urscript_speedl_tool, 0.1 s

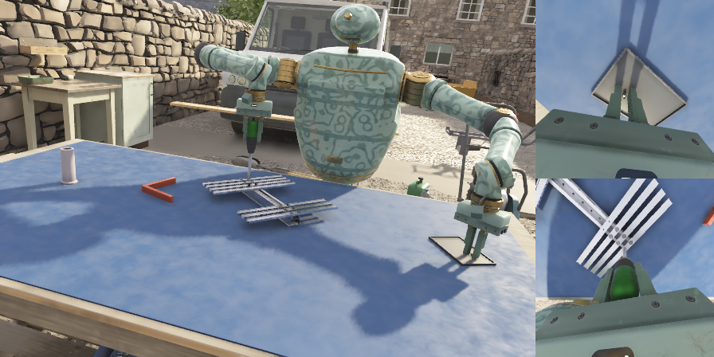R -27 276 1268, 0 100 -1, -100 0 5, 34. L 562 441 896, 0 100 0, -60 0 80, 12. Base. Camera 457, 3 31 95, 100 -9 0

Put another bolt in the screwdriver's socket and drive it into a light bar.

speedl(in_tool([0.000, 0.000, 0.000, 0.00, 0.00, 0.00]), a=5) # right
rq_move(198) # right
speedl(in_tool([-0.032, 0.011, -0.004, 0.00, 0.00, -0.46]), a=5) # left
rq_move(226) # left
set_base([0.000, 0.000, 0.00])
